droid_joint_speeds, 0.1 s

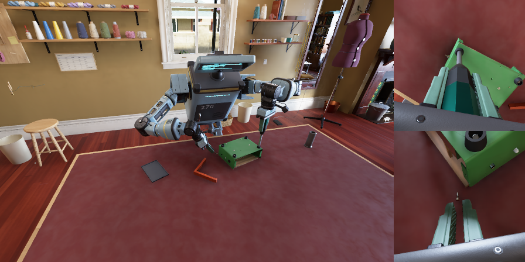R joints 76 51 -57 125 -102 65 -20, 426 -108 31, 9 61 -79, 99 -14 0, 11. L joints 135 32 -87 94 -78 99 -87, 527 142 212, 0 0 -100, 48 -88 0, 31. Torso joints 329. Base. Camera 1260 -399 688, -84 20 -51, 23 97 0

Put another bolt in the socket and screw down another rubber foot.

[-0.30, -0.03, -0.16, -0.18, -0.18, -0.22, -0.20, 0.90, -0.36, 0.04, -0.04, 0.09, -0.21, -0.15, 0.00, 0.86, 0.133, 0.000, 0.000, 0.00]
